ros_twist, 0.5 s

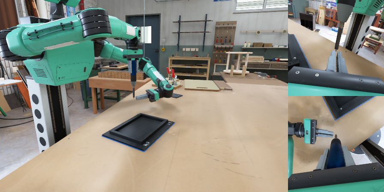R 403 199 255, 1 0 -100, -42 -91 -1, 34. L 421 220 83, -70 -70 -14, -71 71 0, 4. Base. Camera 913 -687 391, -43 86 -28, 90 44 0

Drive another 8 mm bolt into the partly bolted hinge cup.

right_twist: {linear: {x: 0.074, y: -0.038, z: 0.004}, angular: {x: 0.00, y: 0.00, z: 0.00}}
right_gripper: {position: 0.000}
left_twist: {linear: {x: 0.023, y: 0.206, z: -0.012}, angular: {x: 0.58, y: -0.27, z: 0.07}}
left_gripper: {position: 0.009}
cmd_vel: {linear: {x: 0.000, y: 0.000}, angular: {z: 0.000}}
